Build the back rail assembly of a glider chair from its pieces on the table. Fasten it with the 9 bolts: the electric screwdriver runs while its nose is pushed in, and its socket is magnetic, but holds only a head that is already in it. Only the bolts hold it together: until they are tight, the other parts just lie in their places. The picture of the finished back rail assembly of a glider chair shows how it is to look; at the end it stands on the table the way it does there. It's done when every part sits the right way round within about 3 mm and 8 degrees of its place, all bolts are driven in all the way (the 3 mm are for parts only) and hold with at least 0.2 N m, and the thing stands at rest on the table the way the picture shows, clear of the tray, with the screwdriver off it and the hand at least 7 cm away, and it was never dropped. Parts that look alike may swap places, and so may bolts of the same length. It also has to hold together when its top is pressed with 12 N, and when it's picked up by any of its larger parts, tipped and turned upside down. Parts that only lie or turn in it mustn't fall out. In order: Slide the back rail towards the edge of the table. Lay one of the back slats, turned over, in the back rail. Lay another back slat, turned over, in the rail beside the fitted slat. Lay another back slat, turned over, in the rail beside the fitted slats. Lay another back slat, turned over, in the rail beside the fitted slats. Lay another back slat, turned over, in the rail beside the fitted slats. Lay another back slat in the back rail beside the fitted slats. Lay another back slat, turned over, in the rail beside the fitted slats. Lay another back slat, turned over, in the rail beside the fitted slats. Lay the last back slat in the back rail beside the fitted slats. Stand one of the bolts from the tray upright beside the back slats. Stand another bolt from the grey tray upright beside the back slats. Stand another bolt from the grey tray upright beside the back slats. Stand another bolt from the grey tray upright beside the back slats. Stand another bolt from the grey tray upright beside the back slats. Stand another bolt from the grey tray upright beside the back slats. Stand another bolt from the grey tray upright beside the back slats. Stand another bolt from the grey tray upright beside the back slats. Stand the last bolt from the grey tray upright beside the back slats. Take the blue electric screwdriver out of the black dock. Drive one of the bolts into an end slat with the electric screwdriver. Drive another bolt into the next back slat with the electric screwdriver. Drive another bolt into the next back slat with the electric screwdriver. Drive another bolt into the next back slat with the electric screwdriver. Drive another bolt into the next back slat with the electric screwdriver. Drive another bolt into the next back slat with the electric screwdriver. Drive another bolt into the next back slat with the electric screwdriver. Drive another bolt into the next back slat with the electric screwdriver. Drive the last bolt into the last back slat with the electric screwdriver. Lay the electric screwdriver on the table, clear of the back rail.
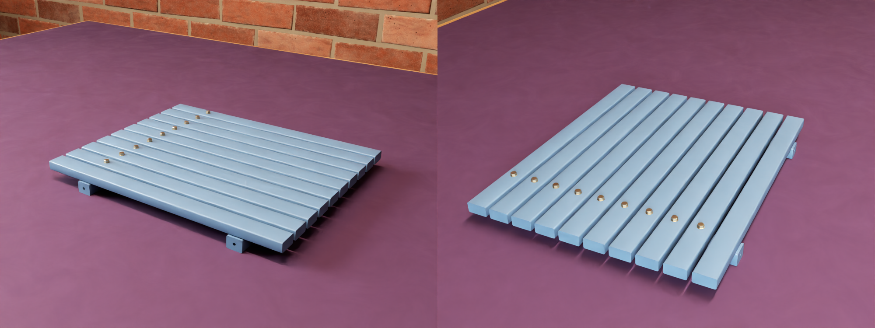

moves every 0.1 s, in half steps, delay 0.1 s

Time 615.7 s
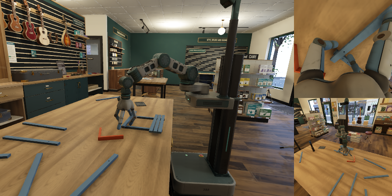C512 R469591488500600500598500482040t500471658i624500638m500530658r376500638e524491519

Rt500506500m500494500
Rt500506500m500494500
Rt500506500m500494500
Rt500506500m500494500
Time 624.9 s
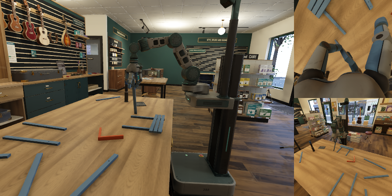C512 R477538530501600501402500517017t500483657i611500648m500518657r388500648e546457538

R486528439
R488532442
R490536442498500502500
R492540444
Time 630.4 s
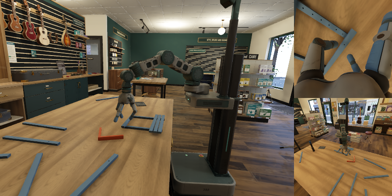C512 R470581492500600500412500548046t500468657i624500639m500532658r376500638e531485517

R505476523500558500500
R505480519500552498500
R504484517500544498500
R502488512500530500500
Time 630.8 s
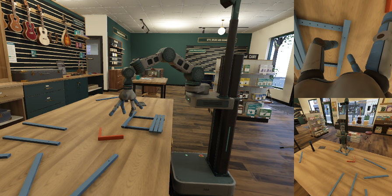C512 R471576496500600500437500578046t500468657i624500639m500532658r376500638e532481519

R503492506500518500500
hold
R498500500500502500500
hold
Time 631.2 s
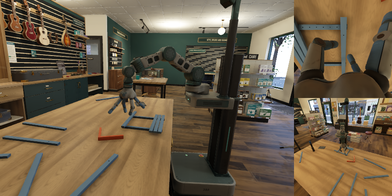C512 R471575497500600500444500583046t500468657i624500639m500532658r376500638e533480520

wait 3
Rt500497501i499500501m500503501r501500501
Rt500482505i492500507m500518505r508500507
Rt500464505i481500514m500536505r519500514
Rt500452500i475500516m500551500r525500516
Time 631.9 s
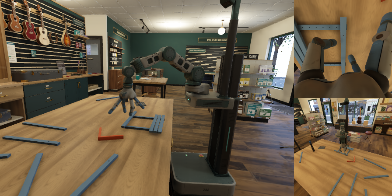C512 R471575497500600500444500583081t500449663i616500645m500549662r384500645e533480520

Rt500458495i477500512m500545495r523500512
Rr514500507
hold
Ri498500501
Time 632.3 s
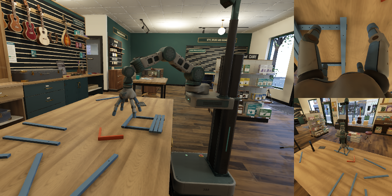C512 R471575497500600500444500583161t500407658i594500657m500592658r405500657e533480520

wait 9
Rt500503500i496500500m500497500r504500500
R502500502t500512500i488500500m500488500r512500500
R501502504i488500500
R501504506t500511500i489500500m500489500r510500500
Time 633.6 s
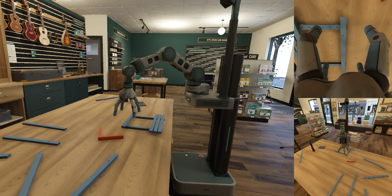C512 R471576497500600500444500583148t500417658i584500658m500584658r416500658e533480520

R501508506t500511500i489500500m500489500r510500500
R501510508t500511500i489500500m500489500r511500500
R501510508t500510500i489500500m500490500r510500500
R501508510t500510500i489500500m500490500r510500500
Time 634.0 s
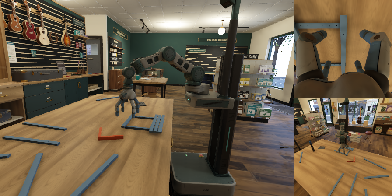C512 R472578499500600500443500582122t500430658i571500658m500571658r428500658e533481520

R501510510t500511500i489500500m500489500r510500500
R501510510t500511500i489500500m500489500r510500500
R501510510t500511500i489500500m500489500r510500500
R503510510t500511500i489500500m500489500r511500500
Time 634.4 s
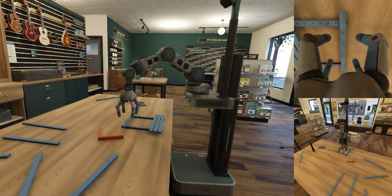C512 R472580501500600500444500583096t500444658i558500658m500559658r439500658e532481521

R503510508t500512500i488500500m500488500r511500500
R501508506t500512499i488500499m500488499r512500499
R501510506i487500499m500487499r512500499
R503512508t500506500i494500500m500489500r513500500
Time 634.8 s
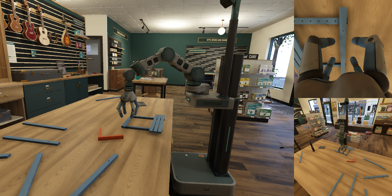C512 R472582503500600500443500582067t500458657i544500657m500545657r453500658e532481522

R503512508t500504500i495500500m500495500r505500500
R501514506i496500500m500497500r505500500
R499518504t500503499i496500499m500496499r504500499
R500520502t500506498i491500497m500490497r510500497
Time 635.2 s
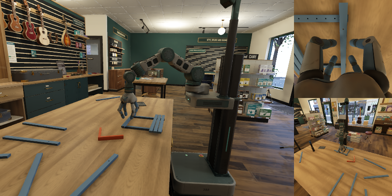C512 R472585504500600500444500583057t500463657i538500657m500538657r461500657e531482522

R500520500t500509497i488500496m500486496r513500496
R500516500t500498501i501500501m500502501r499500501
R500512502
hold
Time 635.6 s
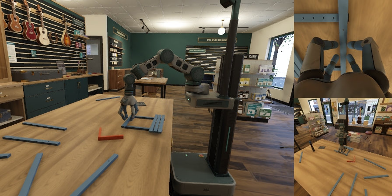C512 R472589504500600500444500583050t500464657i534500656m500534657r465500657e530484522

R500502500
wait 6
Rt500501500i499500500m500499500r501500500
Rt500505500i496500500m500495500r505500500
hold
Rt500505500i496500500m500495500r505500500
